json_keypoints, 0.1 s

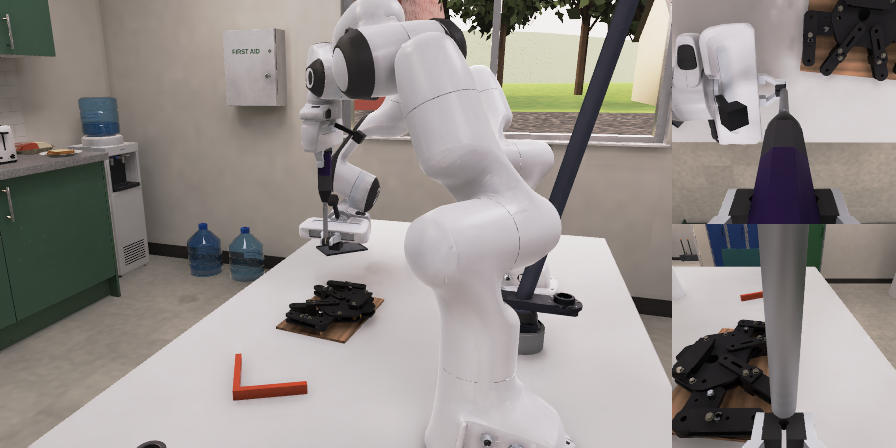R 504 -188 125, 0 99 -17, 100 0 0, 3. L 505 -178 344, 2 -1 -100, 0 100 -1, 34. Camera 18 1080 545, 33 -91 -26, -94 -34 -1
{"right": {"points": [504.1, -306.5, 145.2, 492.8, -188.2, 124.9, 515.6, -188.2, 124.9]}, "left": {"points": [502.3, -177.1, 463.6, 504.8, -150.8, 343.5, 504.7, -204.6, 343.7]}}

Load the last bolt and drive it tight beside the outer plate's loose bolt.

{"right": {"points": [504.1, -306.3, 145.6, 494.3, -188.0, 125.4, 514.3, -188.0, 125.4]}, "left": {"points": [501.4, -177.3, 461.6, 503.8, -155.7, 341.5, 503.7, -199.6, 341.6]}}
